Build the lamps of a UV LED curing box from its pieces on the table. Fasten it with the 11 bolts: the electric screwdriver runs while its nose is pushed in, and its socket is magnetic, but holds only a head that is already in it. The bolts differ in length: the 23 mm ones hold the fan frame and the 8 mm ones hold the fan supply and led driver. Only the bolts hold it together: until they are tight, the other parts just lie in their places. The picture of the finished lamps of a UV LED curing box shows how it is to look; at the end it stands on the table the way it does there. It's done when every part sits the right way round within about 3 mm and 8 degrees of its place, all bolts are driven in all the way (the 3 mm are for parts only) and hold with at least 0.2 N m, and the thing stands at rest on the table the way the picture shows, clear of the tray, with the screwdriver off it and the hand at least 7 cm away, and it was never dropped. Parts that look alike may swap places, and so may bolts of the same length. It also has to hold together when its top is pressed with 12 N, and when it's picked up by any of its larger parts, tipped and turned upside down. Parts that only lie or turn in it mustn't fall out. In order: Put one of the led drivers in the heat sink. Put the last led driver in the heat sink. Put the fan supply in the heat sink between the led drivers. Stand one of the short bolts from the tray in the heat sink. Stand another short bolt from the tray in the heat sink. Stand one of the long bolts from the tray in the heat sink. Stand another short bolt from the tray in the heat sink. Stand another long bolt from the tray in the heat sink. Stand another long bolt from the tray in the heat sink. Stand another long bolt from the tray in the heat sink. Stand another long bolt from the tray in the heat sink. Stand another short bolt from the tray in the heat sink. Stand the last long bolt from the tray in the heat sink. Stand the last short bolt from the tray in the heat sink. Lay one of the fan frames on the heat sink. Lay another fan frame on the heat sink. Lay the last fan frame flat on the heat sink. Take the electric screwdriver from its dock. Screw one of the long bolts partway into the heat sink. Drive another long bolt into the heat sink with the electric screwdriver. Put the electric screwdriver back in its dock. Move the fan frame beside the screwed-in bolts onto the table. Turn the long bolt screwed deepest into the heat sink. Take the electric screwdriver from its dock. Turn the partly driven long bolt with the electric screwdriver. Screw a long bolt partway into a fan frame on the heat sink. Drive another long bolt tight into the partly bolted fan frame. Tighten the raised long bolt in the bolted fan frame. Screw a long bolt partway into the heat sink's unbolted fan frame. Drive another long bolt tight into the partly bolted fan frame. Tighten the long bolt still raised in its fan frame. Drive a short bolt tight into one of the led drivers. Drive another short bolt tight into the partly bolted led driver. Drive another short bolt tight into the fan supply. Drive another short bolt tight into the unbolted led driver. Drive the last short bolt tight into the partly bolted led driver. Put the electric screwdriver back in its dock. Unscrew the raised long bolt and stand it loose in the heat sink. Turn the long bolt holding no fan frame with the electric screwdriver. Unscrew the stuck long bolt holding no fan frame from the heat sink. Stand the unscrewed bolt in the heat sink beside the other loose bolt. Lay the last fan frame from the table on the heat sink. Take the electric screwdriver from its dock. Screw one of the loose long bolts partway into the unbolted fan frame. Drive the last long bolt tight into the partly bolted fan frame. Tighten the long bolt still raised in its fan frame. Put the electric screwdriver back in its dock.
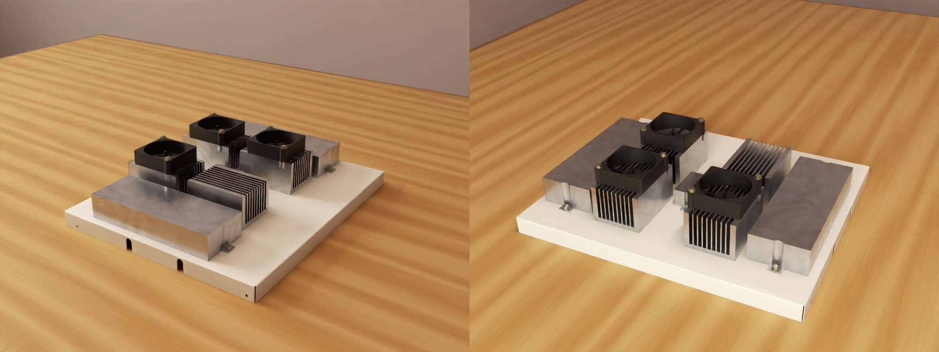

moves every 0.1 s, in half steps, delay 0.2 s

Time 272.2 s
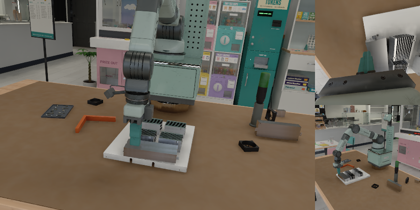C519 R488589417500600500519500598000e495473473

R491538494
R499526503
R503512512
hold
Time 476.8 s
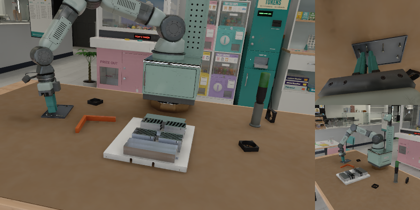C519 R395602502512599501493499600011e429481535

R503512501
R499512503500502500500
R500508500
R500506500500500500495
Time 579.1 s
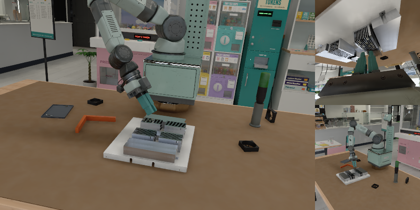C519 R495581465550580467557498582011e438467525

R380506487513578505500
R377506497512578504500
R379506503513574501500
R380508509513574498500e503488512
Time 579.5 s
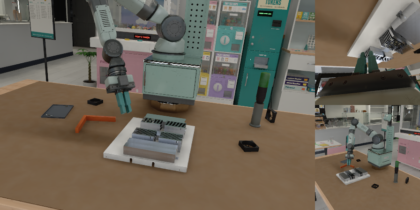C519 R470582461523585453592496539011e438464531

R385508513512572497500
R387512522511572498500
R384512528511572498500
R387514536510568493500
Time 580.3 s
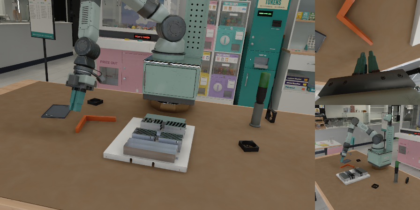C519 R423586471484592465580491440011e442460527

R405520563503564491500
R409516565502562492500
R418516568502556492500
R428520561502552492500
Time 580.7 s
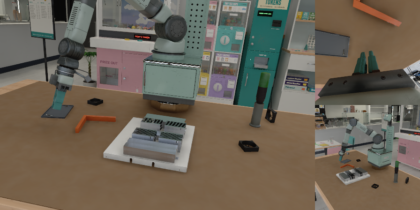C519 R402590483477595477543489411011e448462513

R446526552501542494500
R466532535501526497500
R482530520501514497500
R495520506
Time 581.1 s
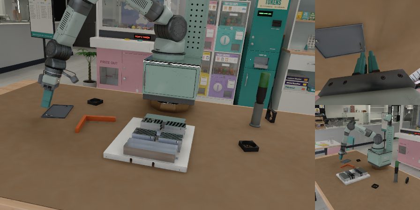C519 R389594495476596485511488401011e447471505

R498510501
R500508500
R500508500
R500506500
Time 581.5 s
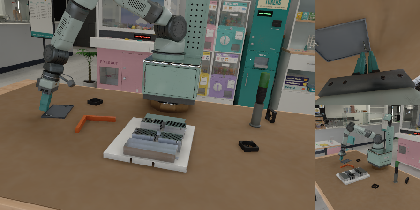C519 R387598496477596486507488401011e446474505

R500504500
hold
R500502500
hold
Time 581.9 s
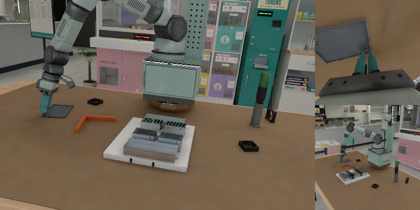C519 R387599496477596486507488401011e445474505

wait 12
R500502500
R501506502
R501512502500498500500
R501516502
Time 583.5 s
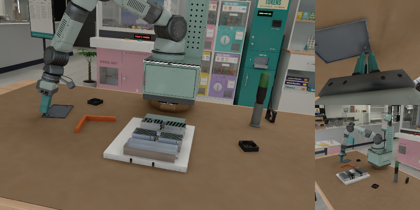C519 R387600496477596486507488401011e445475506

R502516499
hold
hold
R500500500500500500495
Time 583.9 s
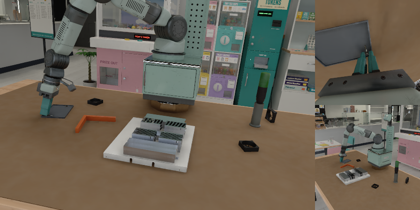C519 R388603496477596486508488401011e443476506

hold
hold
hold
hold
hold
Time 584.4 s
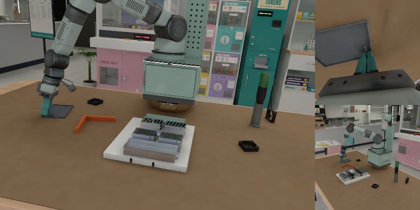C519 R388603496477596486508488401006e443476506

R500500500500500500497
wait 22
R500494500
R500478500
R502462496499496503500
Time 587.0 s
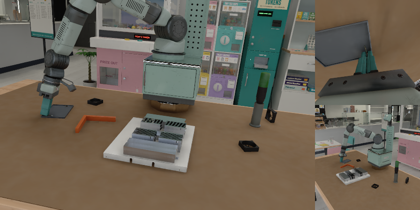C519 R388603496477596486508488401006e444476506

R514462485500488507500
R525470473501480512500
R530476470502476513500
R534482472502474513500
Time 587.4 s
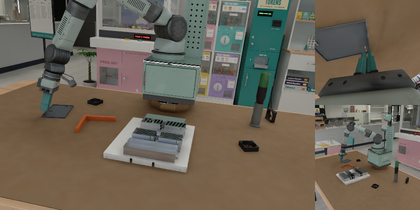C519 R389596494475595485514488402006e445468510

R536482471500474514500
R530480470497476514500
R531484464496474515500
R534488465497472514500
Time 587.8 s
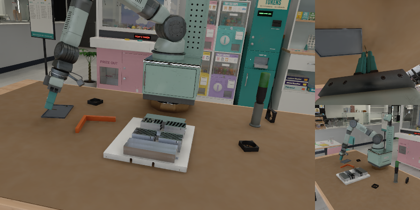C519 R396592488468593480532491406006e437465531

R552484455495464518500
R574480438490448521500
R591478431485438525500e477528547
R596478432484434523500
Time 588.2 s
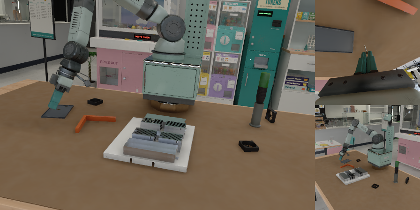C519 R405589480463588470554494416006e434467539

R604476436484432518500e480532538
R609476443483430514500
R613480452483428511500
R615482460486426507500
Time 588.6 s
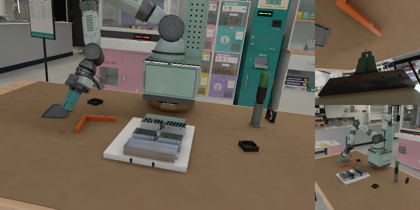C519 R425584466471578445587498451006e430473546

R621484468488424503500
R622486477493424500504
R626486482497422499500
R625486488499420498500
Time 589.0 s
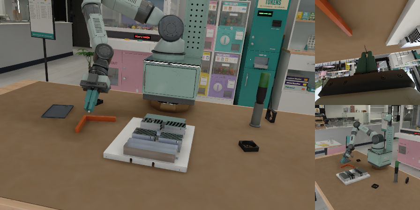C519 R450580458501571430600500501006e429476549

R628488495502416499500
R625490506502418499500
R622494516502418499500
R617498522502418499500e504522442
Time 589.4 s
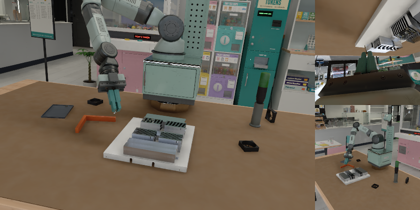C519 R475577456539571441583500555006e429478543

R608502528500420500500
R597506533500428500500
R570516528502446499500
R543526517502466499500
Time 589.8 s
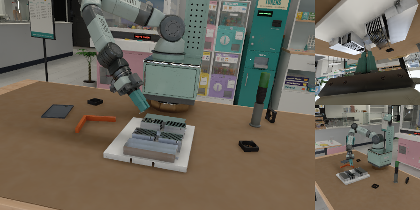C519 R499577461565571471541500591006e430483531

R517524508500486500500
R507516503500496500500
R501508502
R500508500
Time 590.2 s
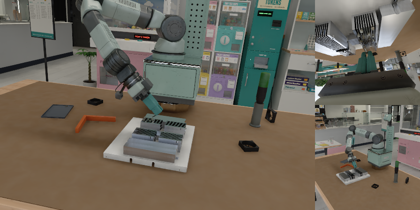C519 R506581464570570486521500598006e430487525

R500506500
R500506500
R498504501
hold
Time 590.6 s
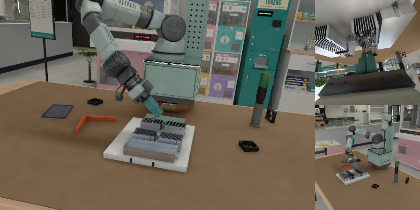C519 R507582465570570486520500598006e430488524

hold
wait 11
R502502499
R501504497500508500500
R499506496500516500500
